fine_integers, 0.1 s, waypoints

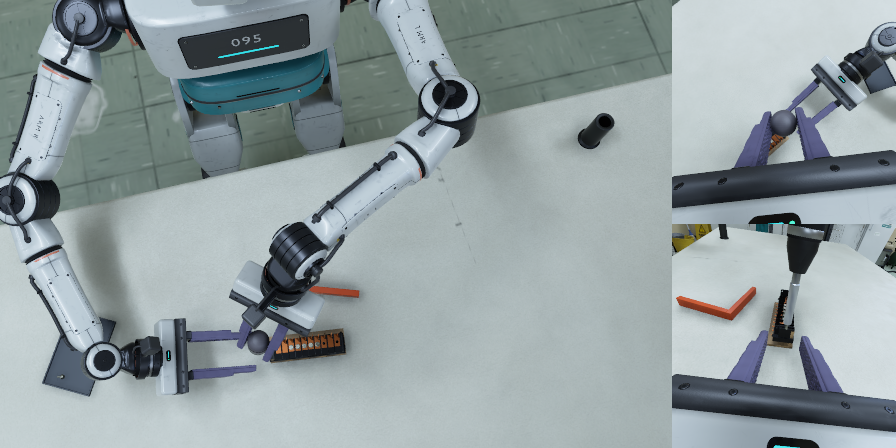R 586 -123 56, 10 89 -44, 99 -11 0, 50. L 598 -89 219, 32 -38 -87, -63 -77 10, 35. Base. Camera 727 7 1278, -27 7 -96, 22 97 1
58632,-12317,5592,-16422,-14601,-10164,4973,59821,-8907,21878,26522,-9054,6463,3544,0,0,0

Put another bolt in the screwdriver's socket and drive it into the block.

58590,-10256,5592,-16400,-14585,-10175,4973,60489,-5982,21878,26516,-9079,6533,2587,-14,1,0
